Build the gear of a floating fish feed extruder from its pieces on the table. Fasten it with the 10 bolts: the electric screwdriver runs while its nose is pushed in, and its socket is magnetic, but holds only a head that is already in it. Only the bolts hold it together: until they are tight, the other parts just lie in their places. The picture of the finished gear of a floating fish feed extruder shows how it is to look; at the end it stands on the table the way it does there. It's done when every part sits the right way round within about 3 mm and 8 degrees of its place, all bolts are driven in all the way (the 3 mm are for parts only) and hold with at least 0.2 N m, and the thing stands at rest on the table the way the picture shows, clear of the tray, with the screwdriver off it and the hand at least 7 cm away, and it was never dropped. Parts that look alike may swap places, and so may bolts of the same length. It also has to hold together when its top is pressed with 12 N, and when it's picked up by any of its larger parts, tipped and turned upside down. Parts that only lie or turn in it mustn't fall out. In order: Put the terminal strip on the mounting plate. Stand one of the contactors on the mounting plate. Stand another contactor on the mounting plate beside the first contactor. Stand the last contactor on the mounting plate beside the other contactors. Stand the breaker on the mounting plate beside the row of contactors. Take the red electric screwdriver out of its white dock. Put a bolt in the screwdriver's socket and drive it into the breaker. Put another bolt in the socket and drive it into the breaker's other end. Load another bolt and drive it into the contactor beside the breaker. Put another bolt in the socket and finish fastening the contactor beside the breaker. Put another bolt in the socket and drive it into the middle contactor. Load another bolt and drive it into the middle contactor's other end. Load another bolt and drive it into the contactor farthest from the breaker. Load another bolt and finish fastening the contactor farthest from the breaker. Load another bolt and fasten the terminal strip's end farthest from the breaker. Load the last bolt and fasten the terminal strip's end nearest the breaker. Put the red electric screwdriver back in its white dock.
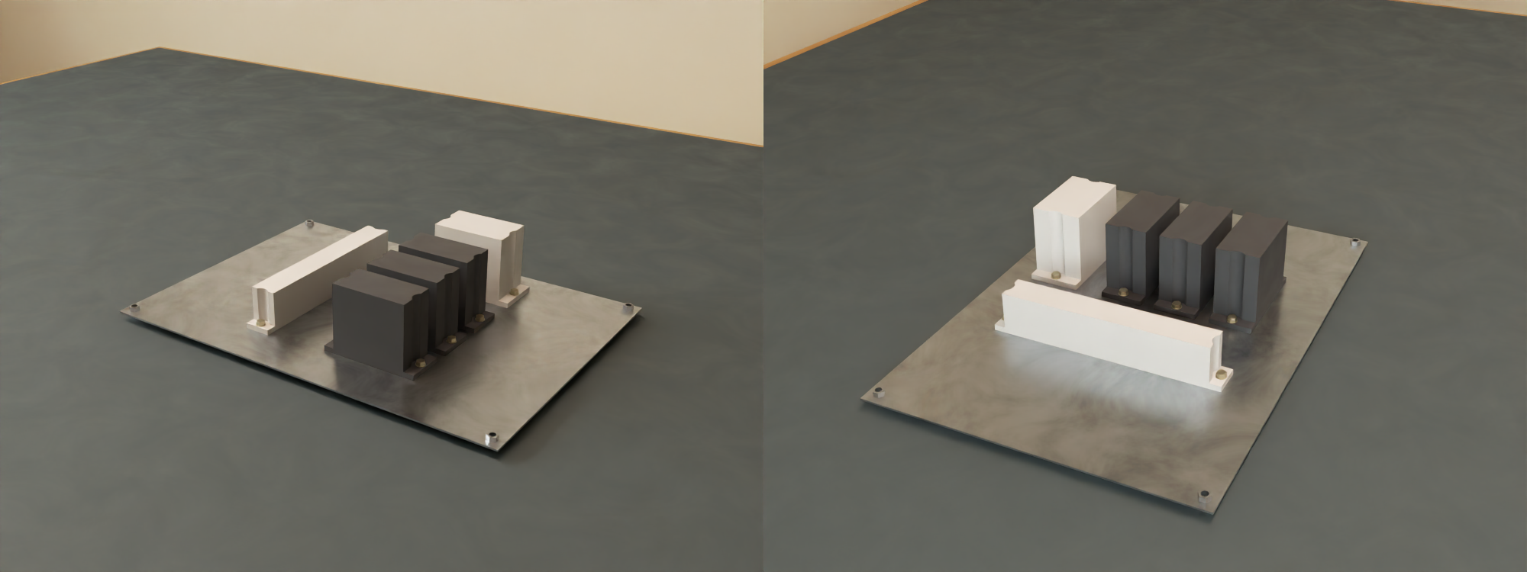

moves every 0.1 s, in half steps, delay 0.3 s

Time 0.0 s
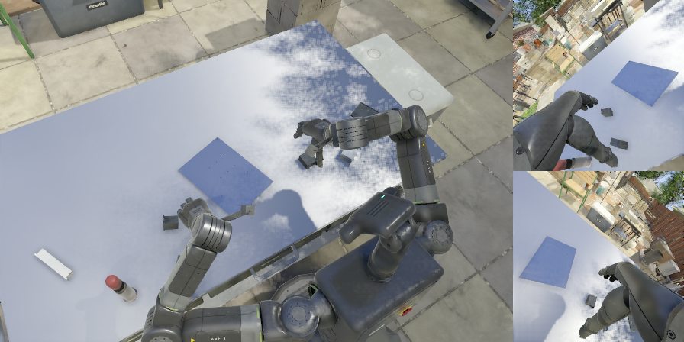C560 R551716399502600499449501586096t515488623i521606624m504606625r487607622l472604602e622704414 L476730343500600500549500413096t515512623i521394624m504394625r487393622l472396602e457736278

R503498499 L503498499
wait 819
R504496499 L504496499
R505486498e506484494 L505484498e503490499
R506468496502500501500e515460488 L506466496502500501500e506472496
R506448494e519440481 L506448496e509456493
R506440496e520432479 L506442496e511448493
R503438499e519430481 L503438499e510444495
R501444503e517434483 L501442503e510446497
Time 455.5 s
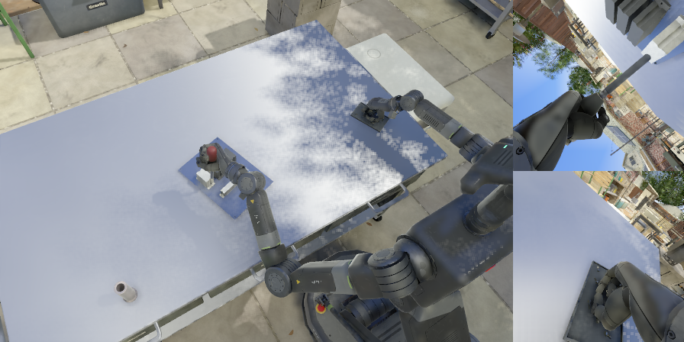C560 R641808502492600496425497566000t518539605i519552607m506544564r491541557l479540552e714759429 L460750408400502500500488401000t535438604i520465571m505466571r491470568l479472566e536771318

R467450448520466509500r500502499
R454452433523456512500
R446460424527450514500
R443474421529448514500 Ll499488481
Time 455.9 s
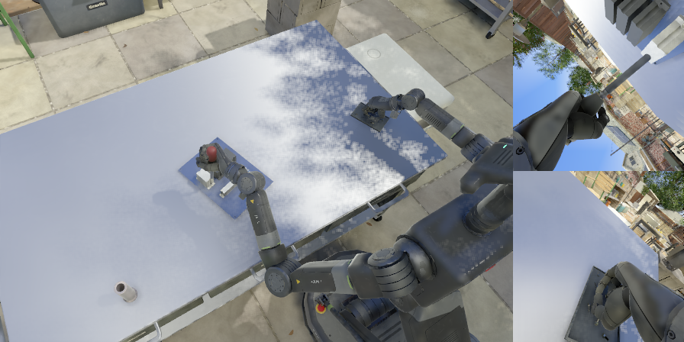C560 R639803499491600499421493561000t518539605i519551607m506545563r490541556l478541551e716758429 L460750408400502500500488401000t535438604i520465571m505466571r491470568l479472566e536771318

R443486421529448514500
R445496421529448514500
R447500422527448514500
R447500422526448516500 Lr500490483
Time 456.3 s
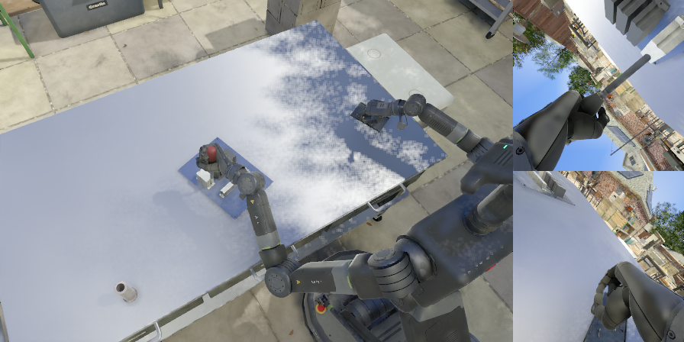C560 R628795486481597513408478531000t518539605i519551607m506545563r490543556l478542551e721759426 L460750408400502500500488401000t535438604i520465571m505466571r491470568l479472566e536771318

R444498423528448516500 L504496499
R444498425529448514500 L509498499501502498500
R444500423529448514500 L527500503502508494500
R446500424529448514500 L551504505503516491500
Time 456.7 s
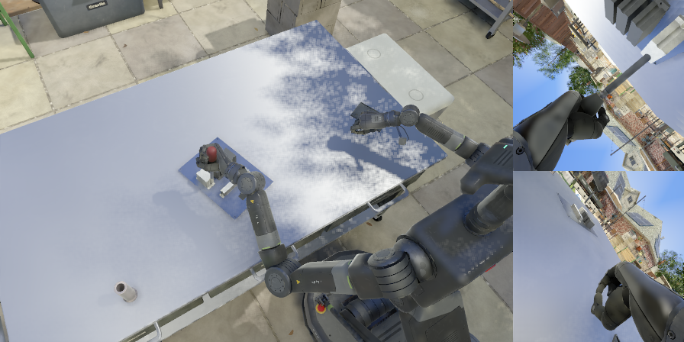C560 R617795471466592522406467492000t518539605i519551607m506545563r490543556l478542551e720764423 L460750408400502500500488401000t535438604i520465571m505466571r491470568l479472566e536771318

R447498426529448514500 L579506511504526489500
R445498426529448514500 L599510513505532487500r499490482
R445498428529448514500 L609512517505534485500
R445500426529448514500 L613514516508536484500m500489484
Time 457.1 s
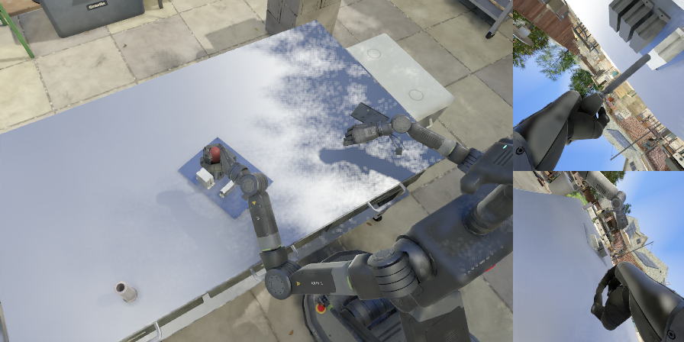C560 R605795457449583524419464454000t518539605i519551607m506545563r490543556l478542551e714769421 L464751409400505505494489401000t535438604i520465571m505466571r492470568l479472566e536771316

R447500428529448514500e443506505 L610514517508536484500
R445502428529448514500 L610514517506536483500
R444500430529448514500 L609512517506536483500
R443502427530448512500t500504498 L609514517506536483500r498490483l498488482
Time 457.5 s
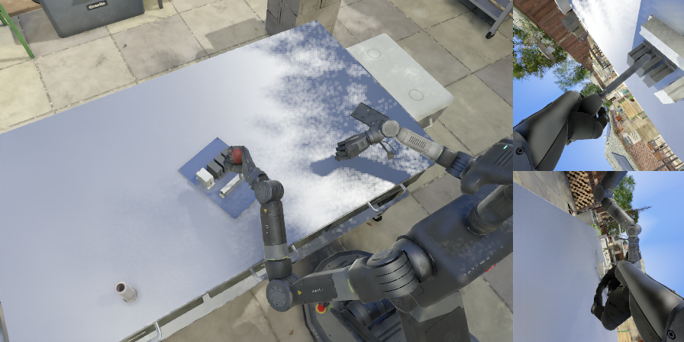C560 R593794443434573519445470422000t518539605i519551607m506545563r490543556l478542551e704773420 L485754413405513528471494404000t535438604i520465571m505466571r491470568l479472566e537773307

R444510425530448512500 L609512517506536483500
R445520428527450514500 L609512517506536483500
R453530439523458512500 L609512517506536483500
R468540457516470508500 L609514517505536485500
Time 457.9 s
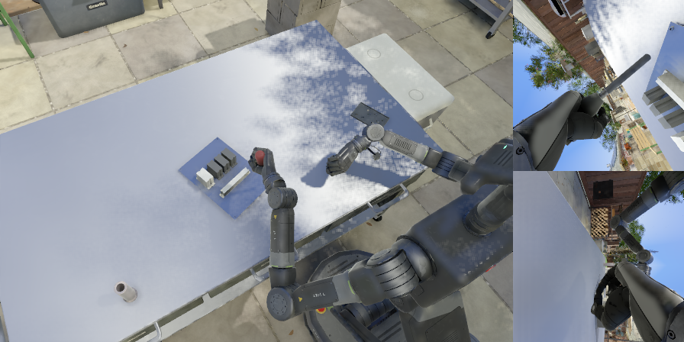C560 R580795428423563507479484404000t518539605i519551607m506545563r490543556l478542551e691773421 L506758417416521550449502414000t535438604i520465571m506466571r491470568l479472566e537773301

R485540478509484503500 L600516516505534485500
R495532490 L590524515505528487500
R501522498 L570534512503520491500
R502512501 L549542506r499490483
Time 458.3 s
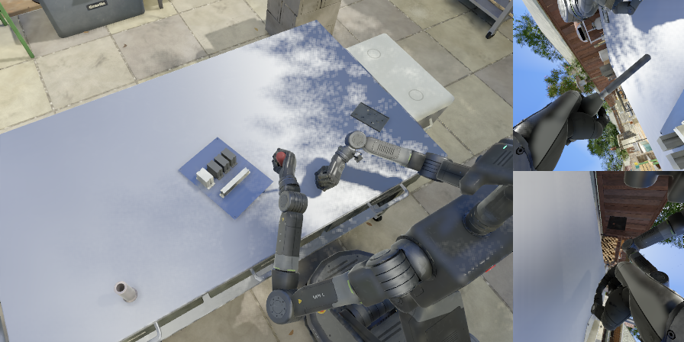C560 R570800415418557493508499400000t518539605i519551607m506545563r490543556l478542551e677773419 L528762421433527570431512429000t535438604i520465571m506466571r491470568l479472566e537772298

R502506501 L528538504e523522500
R502502501 L516528502498502499500
R503502499 L510514501
hold
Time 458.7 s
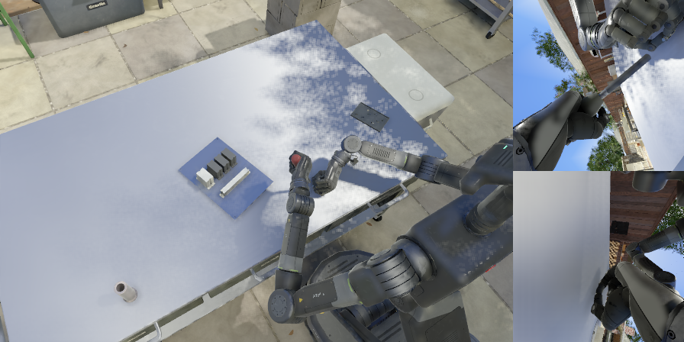C560 R569806414418557492511501401000t518539605i519551607m506545563r490543556l478542551e675774418 L542769424446529579422518440000t535438604i520465571m506466571r491470568l479472566e539774298

L504500499
L503498499
hold
Ll499488482
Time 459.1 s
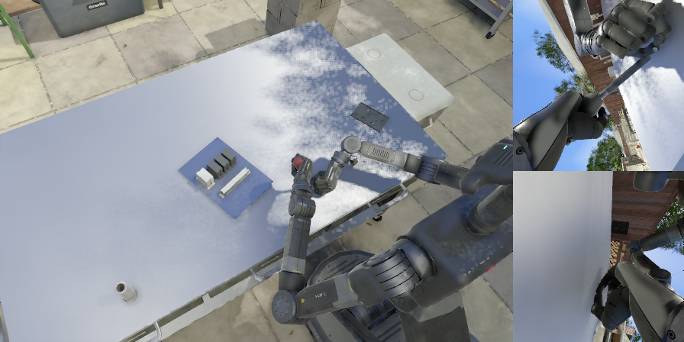C560 R569806414418557492510501401000t518539605i519551607m506545563r490543556l478542551e675775418 L544773425446529579422518440000t535438604i520465571m506466571r491470568l479472566e541776298

hold
hold
hold
hold
hold
hold
hold
Lr500490483
hold
hold
hold
hold
Lr499490483
hold
hold
hold
hold
hold
hold
Lr498490483
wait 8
Lr499490483
hold
hold
hold
hold
hold
hold
hold
L504500499m499489485
L508506501
L510510501
L510510501
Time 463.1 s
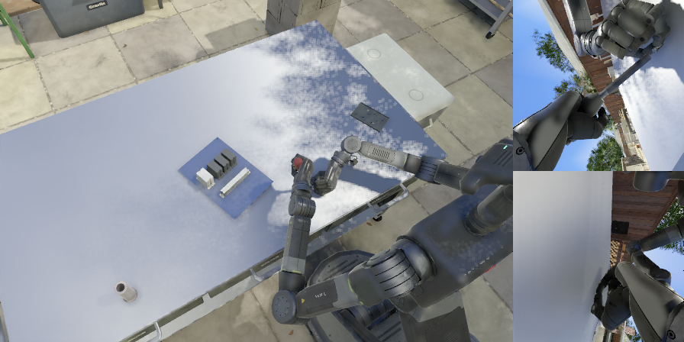C560 R569806414418557492510501401000t518539605i519551607m506545563r490543556l478542551e675775418 L545773425446529579422518440000t535438604i520465571m506466571r491470568l479472566e541776297

R502498501 L508508501l498488482
L506504500
L504502499m500489485r500489483
L502502501
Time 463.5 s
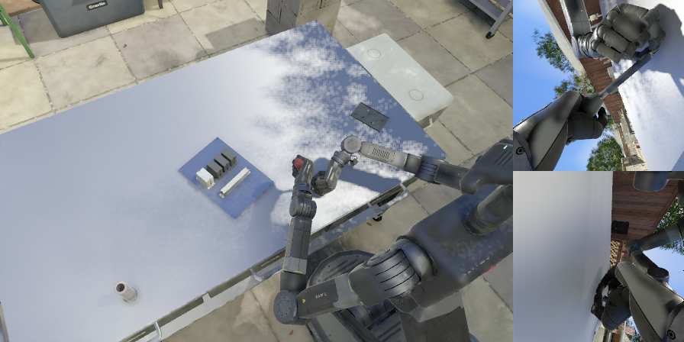C560 R569806414418557492510501401000t518539605i519551607m506545563r490543556l478542551e675775418 L546776425446529579422518440000t535438604i520465571m505466571r491470568l479472566e542777298

L504506501
L506510502
L506512500
L505508498
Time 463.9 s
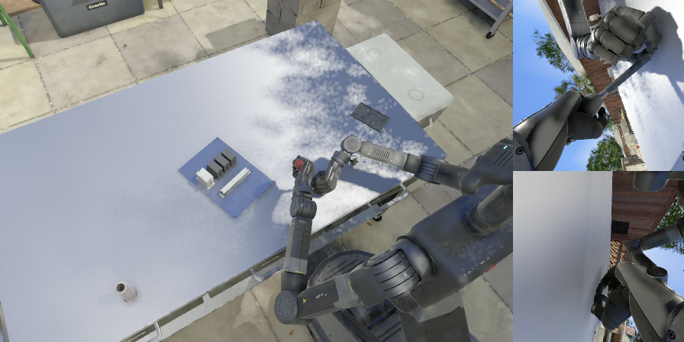C560 R569806414418557492510501401000t518539606i519552607m506545563r490543556l478542551e675774418 L546777425446529579422518440000t535438604i520465571m505466571r492470568l479472566e543778298

Rt499504499 L504506499r499490483l499488482
L506506502
hold
L505504498
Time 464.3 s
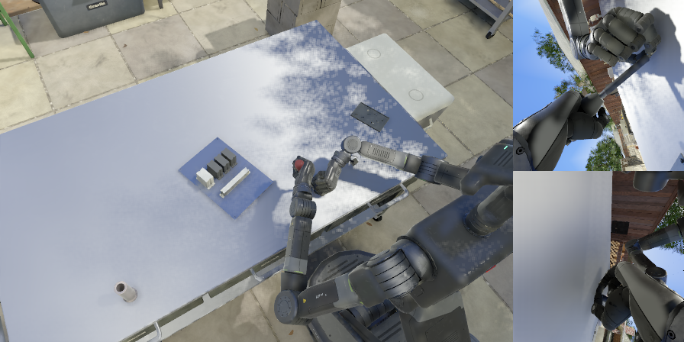C560 R570806414418557492510501401000t518539605i519552607m506545563r490543556l478542551e675774418 L546777425447530579422519441000t535438604i520465571m505466571r492470568l479472566e543778298

hold
L504504501
Rt500503498
L504504499r499490483
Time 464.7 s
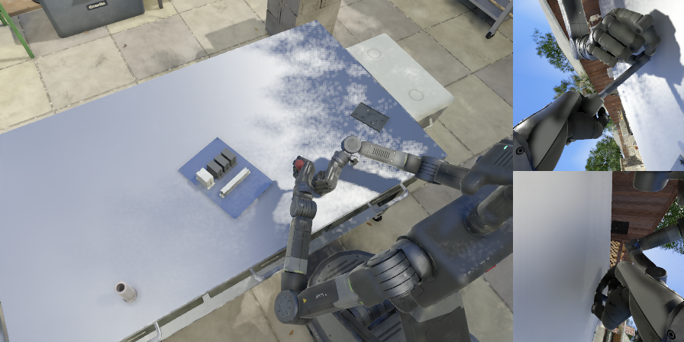C560 R570806414418557492510501401000t517539606i519552608m506545563r490543556l478542551e675775418 L547778425447530579422519441000t535438604i520465571m505466571r491470568l479472566e543778298

hold
L504502501
L502502501m500489484
L503500499
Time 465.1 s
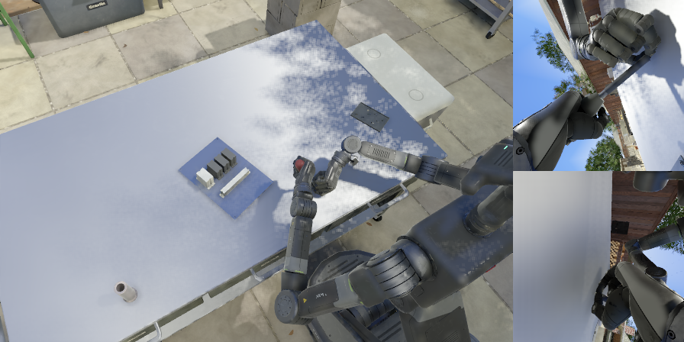C560 R570806414418557492510501401000t517539606i519552607m506545563r490543556l478542551e675775418 L547778425447530579422519441000t535438604i520465571m505466571r491470567l479472566e543778298

L501498498
L499496496
L499492496r498490483
L499488497
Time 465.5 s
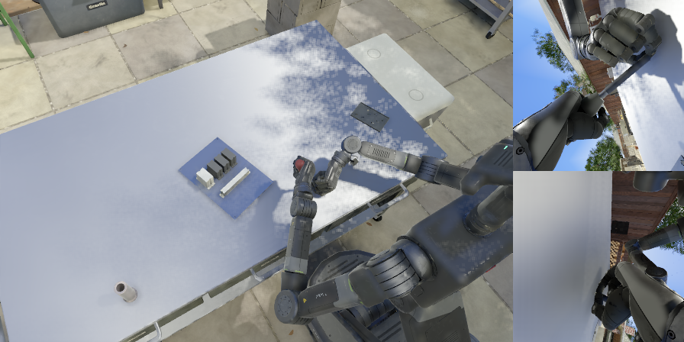C560 R570806414418557492510501401000t517539605i519552607m506545563r490543556l478542551e675775418 L547777425447530579422519441000t535438604i520465571m505466571r491470567l479472566e543778298

L499486497
R504500499 L497484497
L497480497
L494478498
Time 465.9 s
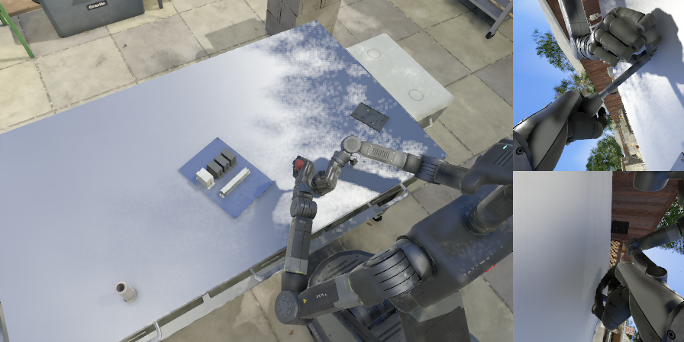C560 R569806414418557492510501401000t517539606i519552607m506545563r490543556l478542551e675774418 L546777425446529579422518440000t535438604i520465571m505466571r491470567l479472566e543778297

Rt501504499i501496498 L494476498
R503500499 L494476500r499489484
L496480499
L498488499
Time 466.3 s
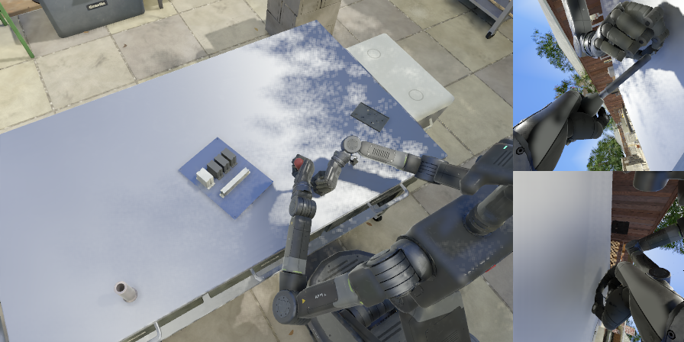C560 R569806414418557492510501401000t517540605i519551607m506545563r490543556l478542551e675774418 L545773425446529579422518440000t535438604i520465571m505466571r491470567l479472566e542776297

Rt501504498
hold
hold
hold
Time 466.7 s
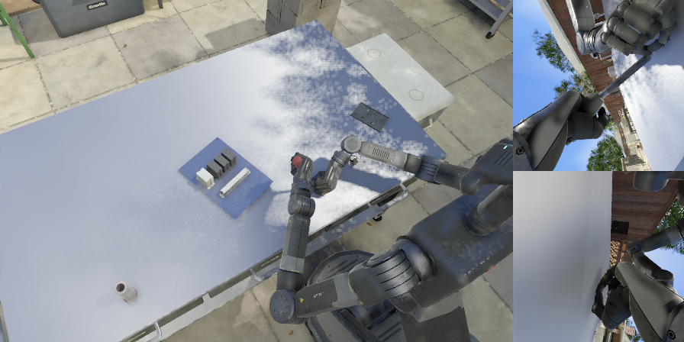C560 R569806414418557492510501401000t517540606i520551608m506545563r490543556l478542551e675774418 L544771425446529579422518440000t535438604i520465571m505466571r491470568l479472566e539774298

hold
hold
Lr499490483
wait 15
Lm501489485
hold
hold
Lm500489485
hold
hold
hold
hold
hold
Lm499489485
hold
hold
hold
hold
Ll498488483
hold
hold
Lr500490483
hold
Ll499488482
hold
Lr499490483
Lm500489485
hold
hold
hold
hold
hold
hold
hold
hold
hold
Lr498490483
hold
hold
hold
hold
Lr499490483
hold
hold
hold
hold
hold
hold
hold
Lm500490484l498488482
hold
hold
hold
hold
Rt501506497i501493496m500500501r500500501l500500501 L501492498
R504498499t502512493i502488492m500499502l500499501 L492474497e493492502
R511494500t502514491i502486490r500499502 L478454497498498499500r500490483l499488482
R526480505498502499500t502509494i501492493m500499504l500500501 L456446499497494501500
R538460511496508501500t501503498i500499498m500499507r500497504l501498505 L434452500494486504500
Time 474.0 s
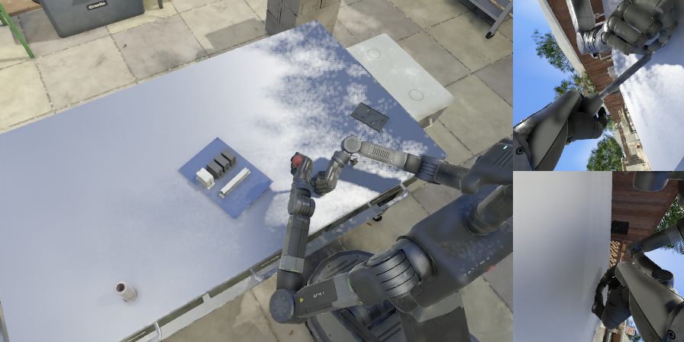C560 R569806414418557492510501401000t517540606i520551608m506545563r490543556l478542551e675774418 L543770424446529579422518440000t535438604i520465571m505466571r491470568l479471566e539774298

R546438527488522498500t500493502i498510500m500499509r500499505l501499504e563494520 L412464503491480507500
R546422539480534497500t500492501i498511501m500500506r500499504l500499503 L401474504490474509500
R545420552476542496500l500500502 L396482506490472509500
R544430556472548496500m500500501r500500502 L394484505490472511500r499490482
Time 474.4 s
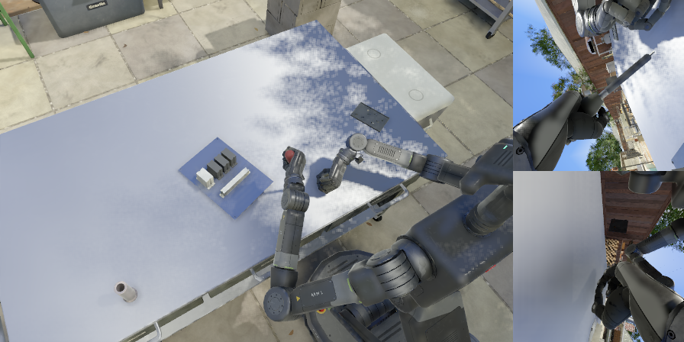C560 R574801416418557494507499400000t517540605i520551607m506543569r490541560l478540555e680774419 L533761424441530575425515435000t535438604i520465571m506466571r492470568l479471566e535770299

R545450558472550496500r500500502l500500502 L394484505490472511500
R545466558470552496500r500500502 L392484505490472511500
R545482558470552496500r500500502 L396482506490472509500i501491486
R543490558472552496500l501499501 L397482504490472509500m500489485
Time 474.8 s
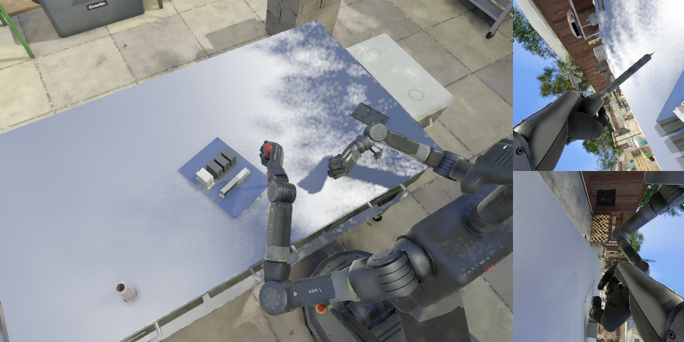C560 R583787427420560508477482404005t517533607i518562608m506543574r490540563l478540557e694773421 L511758425427529561437505422000t535438604i520465571m506466571r492470567l479471566e531766303

R543496558472552496500l501499501 L397484504490472509500
R543496558472552495500 L395484504490472511500r498490483
R543496558472550495500e550484496 L396484506490472511500
R545496560470552496500 L394484507490472509500
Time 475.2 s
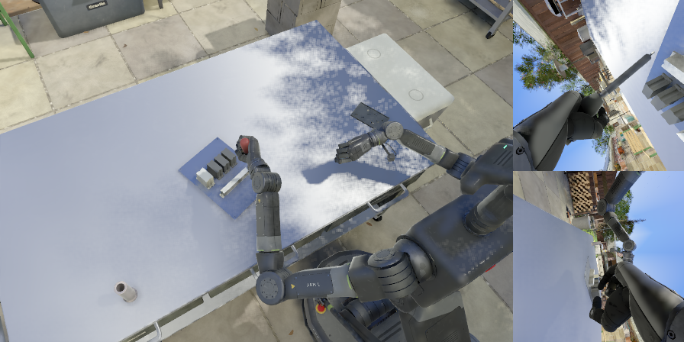C560 R592785439428566523445466424005t517532607i518562608m506543574r490540566l479539559e706773419 L489755426414527544453496412000t535438603i520465571m506466571r491470567l479471566e529763310

R542498561470552496500 L394484505490472509500
R542496561472552496500 L394484505490472509500
R542496561472552495500 L394484505490472511500
R543496559470552494500 L398488507490474511500
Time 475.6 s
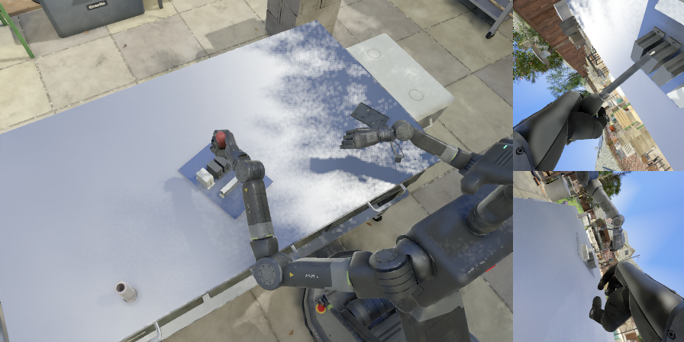C560 R601785451440574532422456456005t517532607i518562608m506543574r490540566l479539559e716771418 L467753426406523525472488405000t535438603i520464571m506466571r491470567l479471566e527759320

R543496559470552496500 L416508504490478509500
R542496561470552496500 L437532499494482506500
R544496562470552494500 L470556494i501492485r499490483
R542494561470552494500 L498562493
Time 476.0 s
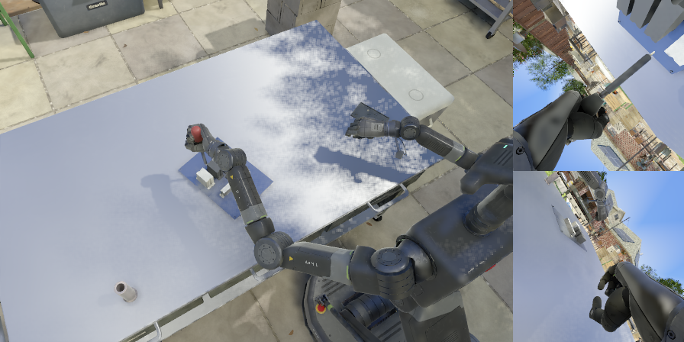C560 R610785464455582535411454494005t517532607i518562608m506543574r490540566l479539559e721769417 L446751427402517506491480402000t535438603i520464571m506466571r491470567l479471566e527753333

R544496562472554495500 L512558491500500500500
R542496561472554495500 L511542493
R541496563470552494500 L507520498
R541498565470552494500
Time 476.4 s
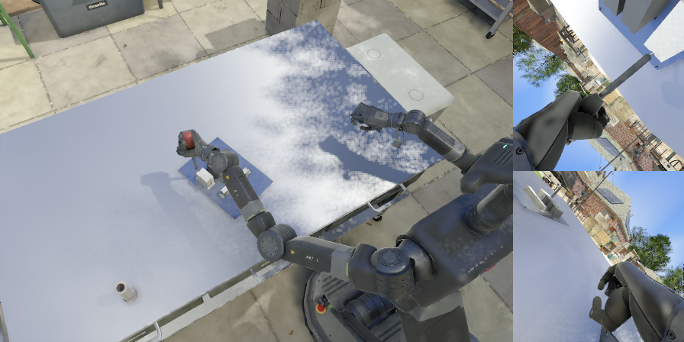C560 R619785476470590530415460535005t517532607i518562608m506543574r490540566l479539559e719772415 L440762426401515499498478403000t535438603i520465571m506466571r491470567l479471566e529753339

R543506564470552494500
R544516562472550495500
R545530565472550495500
R542542561474548495500
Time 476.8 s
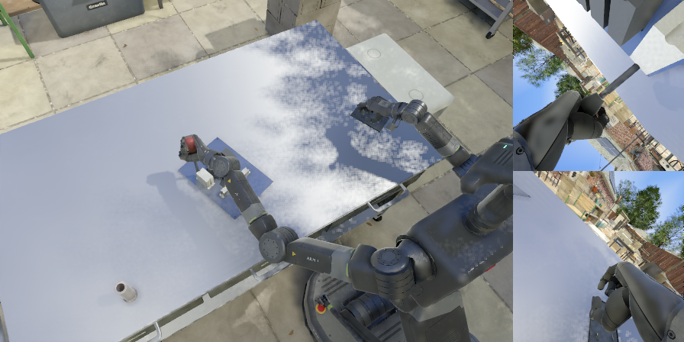C560 R627785488482596520433473569005t517532607i518562608m506543574r490540566l479539559e712773417 L441766425401514499498478403000t535438603i520465571m506466571r491470567l479471566e531756339

R537548551477540494500
R527542537483530494500
R514524520492516497500
R506508506 L503496497
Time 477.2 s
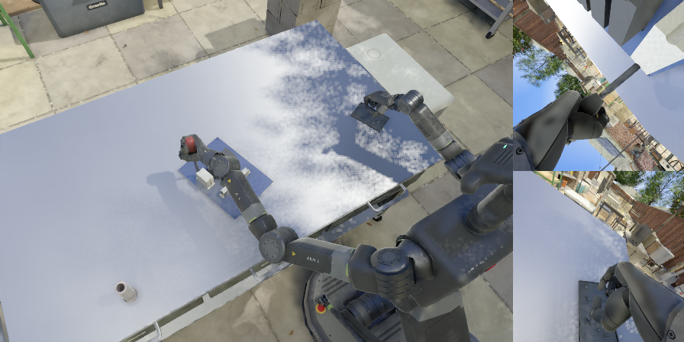C560 R636792500489599505459491591005t517532607i518562608m506543574r490540566l479539559e704772421 L441766425401514499498478403000t535438603i520465571m506466571r491470567l479471566e531756339

hold
Ll498488481
R501498498500500500500 Lr500489484
hold
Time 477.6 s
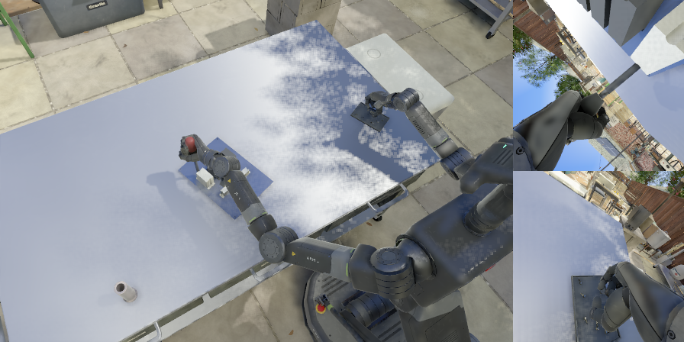C560 R639797504491600500469497595005t517532607i518562608m506543574r490540566l479539559e701771422 L441766425401514499498478403000t535438603i520465571m506466571r491470567l479471566e531756338

Ll498488482
Lm499489485
hold
Lr499489484
Ll499488482
hold
hold
Li502492485r498490484
Lm500489485
hold
hold
Li501492485
hold
hold
hold
hold
hold
Lr499489484
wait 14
Ll498488483
hold
hold
hold
hold
hold
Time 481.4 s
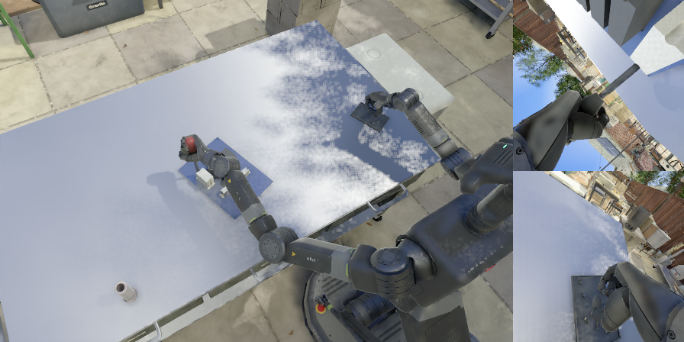C560 R639797503491600500469497595005t517532607i518562608m506543574r490540566l479539559e700771422 L441766425401514499498478403000t535438603i520465571m505466571r491470567l479471565e531756338

hold
Ll499488482
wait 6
L503500497i501492484r499489484
L506502496m500489486
L508504494
L506502494
L504502495
L503500497
L503500499
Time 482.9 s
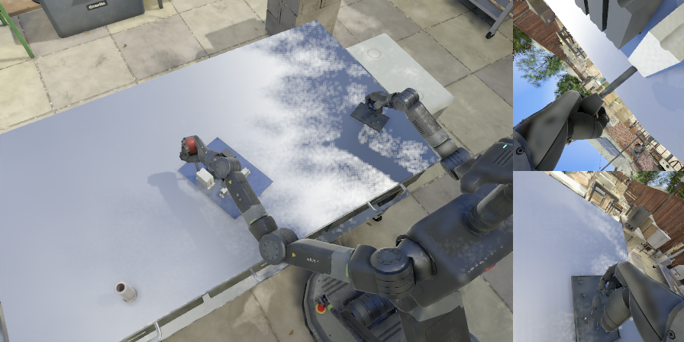C560 R639797503491600500469497595005t517532607i518562608m506543574r490540566l479539559e701771422 L442767425401514499498478403000t535438603i520465571m505466571r491470567l479471565e531757338

Lm500489485
L500496500
L500496500
L501496498
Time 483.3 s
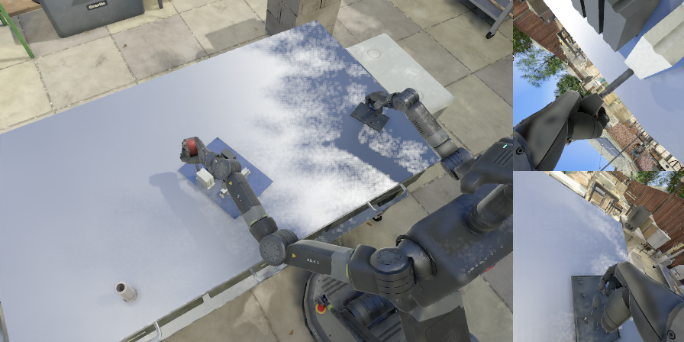C560 R639797503491600500469497595005t517532607i518562608m506543574r490540566l479539559e700771422 L442768424401514499498477403000t535438603i520465571m506466571r491470567l479471565e531757337

L501496496
L504496495
L505496498i501492485
L504496499
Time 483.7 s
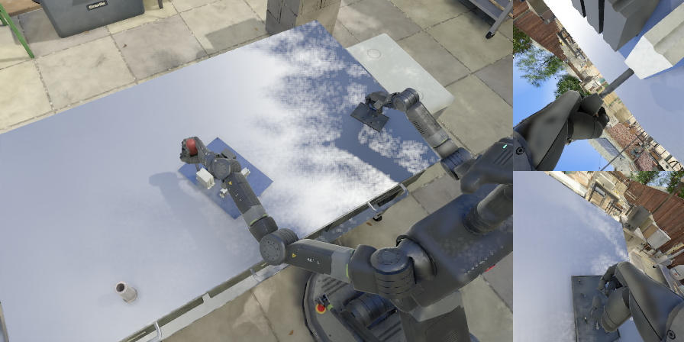C560 R639797503491600500469497595005t517532607i518562608m506543574r490540566l479539559e700771422 L442768424401514499498478403000t535438603i520465571m506466571r491470567l479471565e531757337

L503496503
L499496502
L497496501
L498496495
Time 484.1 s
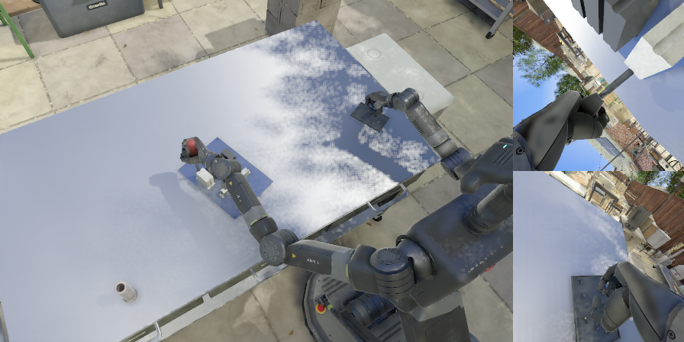C560 R639797503491600500469497595005t517532607i518562608m506543574r490540566l479539559e700771422 L442768424401514499498478403000t535438603i520465571m506466571r491470567l479471565e531758337

L500496494l498488483
L505496493
L506498496
L506498500
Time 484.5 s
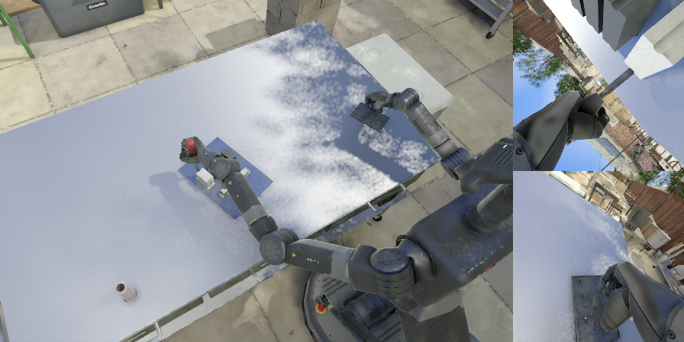C560 R639797503491600500469497595005t517532607i518562608m506543574r490540566l479539559e700771422 L441768424401515499497477403000t535438603i520465571m506466571r491470567l479471565e531757338

L505496504
L502496505
hold
L503496499
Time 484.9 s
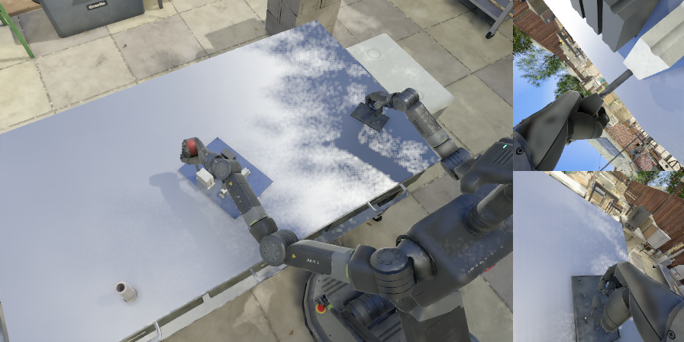C560 R639797503491600500469497595005t517532607i518562608m506543574r490540566l479539559e700771422 L442769424401514499498478403000t535438603i520465571m506466571r491470567l479471566e531758337

L503496497
Ll499488482
hold
hold
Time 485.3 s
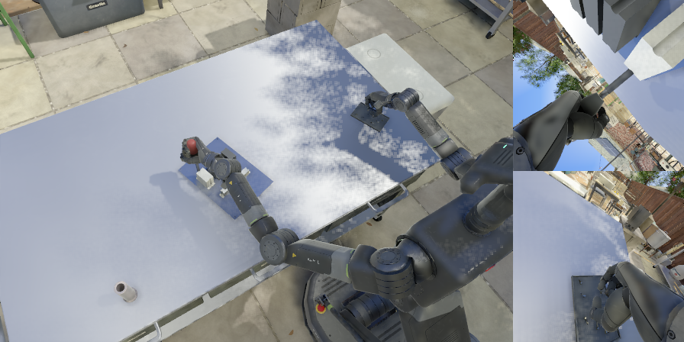C560 R639797503491600500469497595005t517532607i518562608m506543574r490540566l479539559e700771422 L442769425401514499498477403000t535438603i520465571m506466571r491470567l479471566e531757338

hold
Lm500490485
hold
L503498499i502492485
L501504498
L501508498
L501510498
L501510498i501492485
L501512498
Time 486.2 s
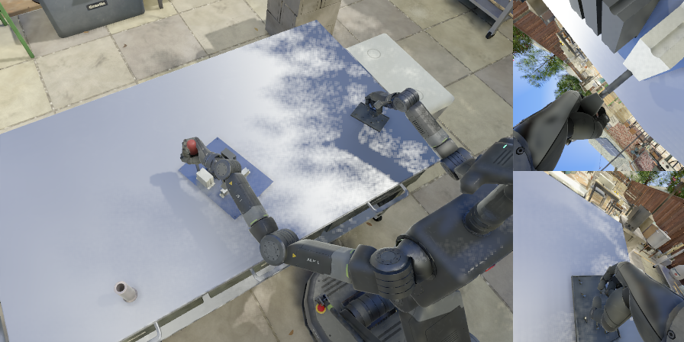C560 R639797503491600500469497595005t517532607i518562608m506543574r490540566l479539559e700771422 L442769425401514499498477403000t535438603i520465571m506466571r491470567l479471565e532758337

hold
L501508498
L499508497
hold
